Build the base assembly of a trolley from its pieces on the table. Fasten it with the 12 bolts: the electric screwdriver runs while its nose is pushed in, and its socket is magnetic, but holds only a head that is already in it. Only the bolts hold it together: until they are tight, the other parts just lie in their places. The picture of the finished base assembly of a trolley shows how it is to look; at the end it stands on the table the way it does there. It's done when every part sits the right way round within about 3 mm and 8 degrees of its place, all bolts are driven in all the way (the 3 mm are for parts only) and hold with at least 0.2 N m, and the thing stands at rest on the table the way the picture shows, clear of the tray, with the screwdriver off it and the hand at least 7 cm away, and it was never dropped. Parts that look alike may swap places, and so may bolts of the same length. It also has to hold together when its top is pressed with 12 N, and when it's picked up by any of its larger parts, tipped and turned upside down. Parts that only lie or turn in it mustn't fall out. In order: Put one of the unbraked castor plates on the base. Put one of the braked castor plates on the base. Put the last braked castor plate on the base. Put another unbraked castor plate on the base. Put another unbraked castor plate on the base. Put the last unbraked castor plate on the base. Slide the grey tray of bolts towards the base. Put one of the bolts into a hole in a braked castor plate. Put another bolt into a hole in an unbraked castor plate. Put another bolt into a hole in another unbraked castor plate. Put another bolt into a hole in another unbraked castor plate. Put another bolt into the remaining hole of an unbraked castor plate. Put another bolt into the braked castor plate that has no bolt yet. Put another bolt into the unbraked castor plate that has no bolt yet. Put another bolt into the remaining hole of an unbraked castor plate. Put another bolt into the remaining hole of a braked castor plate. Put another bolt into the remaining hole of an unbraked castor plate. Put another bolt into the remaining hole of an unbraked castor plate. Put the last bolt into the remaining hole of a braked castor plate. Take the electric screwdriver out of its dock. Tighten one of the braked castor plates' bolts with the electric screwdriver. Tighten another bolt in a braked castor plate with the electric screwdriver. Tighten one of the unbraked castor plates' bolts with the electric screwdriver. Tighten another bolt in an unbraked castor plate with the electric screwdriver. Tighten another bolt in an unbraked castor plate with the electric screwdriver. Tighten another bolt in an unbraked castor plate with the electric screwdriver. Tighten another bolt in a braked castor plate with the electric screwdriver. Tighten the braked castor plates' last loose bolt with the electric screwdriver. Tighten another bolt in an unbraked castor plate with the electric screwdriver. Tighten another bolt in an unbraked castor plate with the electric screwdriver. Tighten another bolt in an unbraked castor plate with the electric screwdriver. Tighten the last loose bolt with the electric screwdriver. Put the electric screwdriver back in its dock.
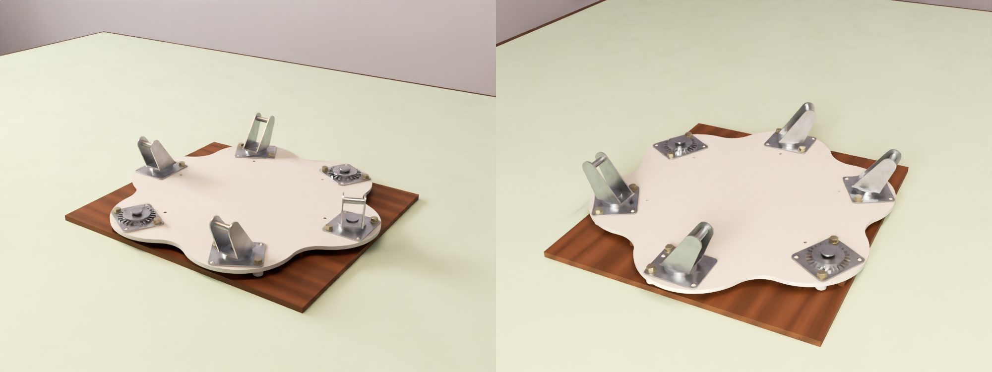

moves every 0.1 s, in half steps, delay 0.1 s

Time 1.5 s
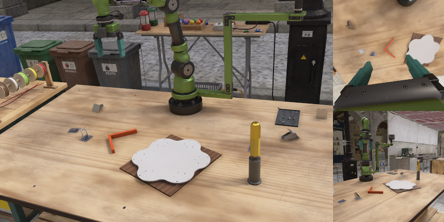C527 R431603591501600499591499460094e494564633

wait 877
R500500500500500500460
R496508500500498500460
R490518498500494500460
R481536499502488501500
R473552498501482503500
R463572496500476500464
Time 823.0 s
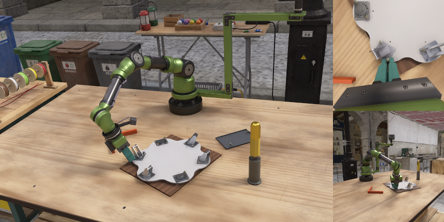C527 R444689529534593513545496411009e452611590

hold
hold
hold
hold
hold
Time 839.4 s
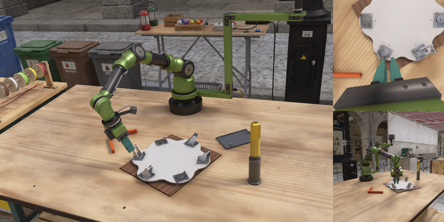C527 R448674529530595510543496410014e456599595

R586472532495510513500
R595484533495510513497e544428547
R596492533497510514497
R600498535496510516500
R601502533496510516500
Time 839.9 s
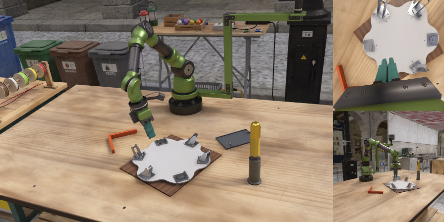C527 R471669537518598504534497406007e470579606

R599502532497510514500
R600504530497510514500
R602506531497510514500
R603506534499510514500
R602506536498510516500e552486505
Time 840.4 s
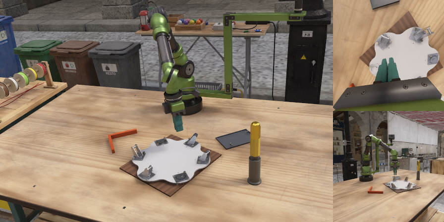C527 R499670545504600499526498403007e487571611

R600508535498510516500
R600510535497512514500
R600512535499512514500
R600520535499510514500
R597526532499510514500
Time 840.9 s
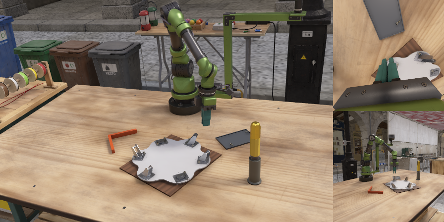C527 R526673555488599498517500401007e500570608

R593530530499510514500
R590532529499510514500
R585536529498510516500
R578538526497510514500
R566538524497510512500e558540461
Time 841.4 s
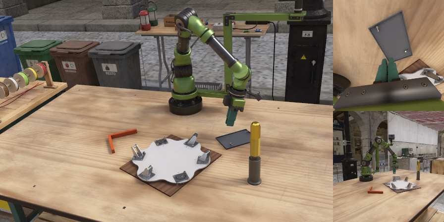C527 R550682563473596499508501400007e516578595

R553534519498508510500
R538528513500504506500
R523520507500502504500
R512512503
R504508501
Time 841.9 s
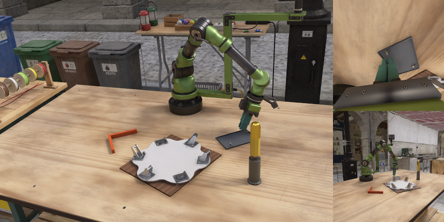C527 R561689567465594499502500400007e525586590

hold
hold
hold
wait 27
R502504501
R502508501
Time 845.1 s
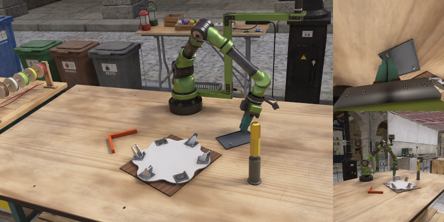C527 R561690567466594499503500400007e526586589

R501510498
R501510498
R500508500
R500506500
hold
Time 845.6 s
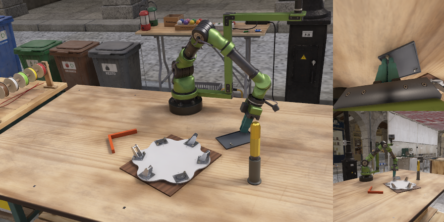C527 R561692567466594499502500400007e526587588

hold
R500500500500500500497
hold
hold
hold
hold
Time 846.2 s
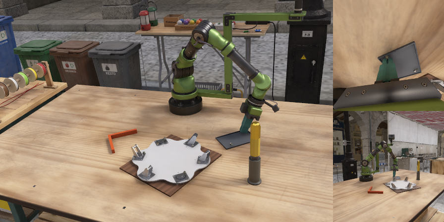C527 R561693567465594499502500400003e526587588

hold
R500500500500500500506
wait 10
R500498500
R500494500
R496490499501504498500
R491484496500508500500
R479484494500514500500
R466488489500524500500
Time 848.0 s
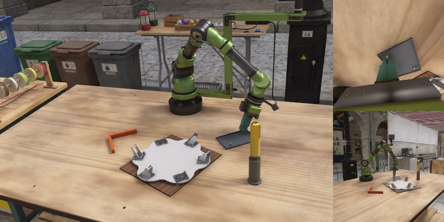C527 R559690566466594501497500400003e524585590

R455494484500530500500
R447498481500532500500
R447502481500530500500
R455508483499526502500
R470512488499520502500
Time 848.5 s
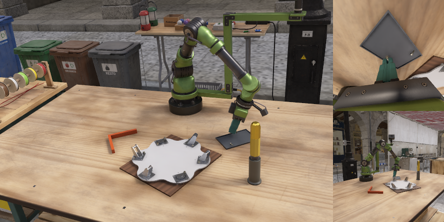C527 R546690562467594510470500405003e517584589

R483514493500512500500
R494514498500506500500e492510488
R498510499
R498506499500500500514
R500502500500500500511
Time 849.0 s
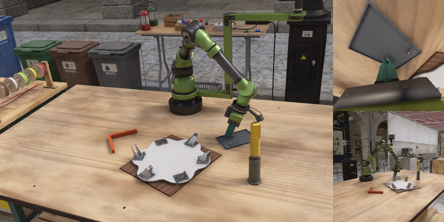C527 R544693561468594512464500407003e516586587

R500500500
hold
hold
hold
hold
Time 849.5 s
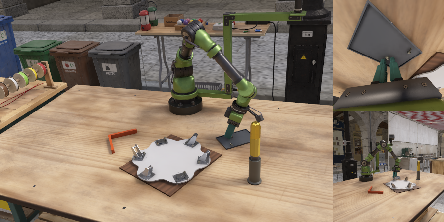C527 R544693561468594512464500407014e516586587

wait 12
R500500500501500503500
R501500498503500508500
R503498499507500520500
R503494497512500530500
R505494498513500537500
R507496498514500540500
